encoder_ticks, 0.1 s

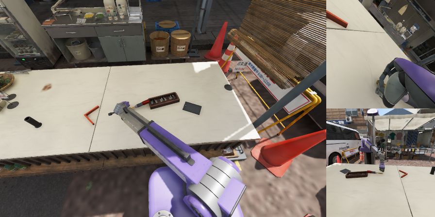R joints -40 72 189 -36 -41 49, 666 428 780, 9 -6 -99, 98 17 8, 0, tips 18 43 103, 20 53 102, 7 32 74, -8 29 67, -17 31 60. Torso joints 683. Base. Head -5 54. Camera 29 166 1653, 59 -5 -81, -9 -100 0
1597,2864,189,1640,1583,2606,0,18,43,103,20,53,102,7,32,74,-8,29,67,-17,31,60,683,0,0,2048,1991,2662

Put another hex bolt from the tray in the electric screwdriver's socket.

1585,2857,202,1630,1583,2625,0,18,45,101,20,51,101,7,32,75,-9,30,65,-16,31,61,683,0,0,2048,1990,2662
